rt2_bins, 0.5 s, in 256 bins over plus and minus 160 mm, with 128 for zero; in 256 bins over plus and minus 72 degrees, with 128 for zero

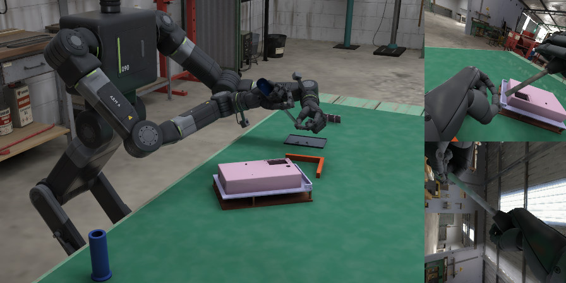R 562 109 255, 89 -44 -10, 41 71 57, 0, tips 16 49 122, 23 58 124, 6 52 124, -10 38 75, -22 36 73. L 569 223 139, -21 -83 -52, -92 34 -18, 0, tips 18 -39 106, 19 -51 108, 6 -45 63, -10 -43 56, -22 -41 51. Base. Camera 1086 -1271 719, -46 81 -37, 87 49 -1

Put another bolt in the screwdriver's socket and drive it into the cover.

0 128 128 128 128 128 128 254 128 128 128 128 128 128 128 128 128 128 128 128 128 128 128 122 135 131 128 128 128 255 128 128 128 128 128 128 128 128 128 128 128 128 128 128 128 128 128 128
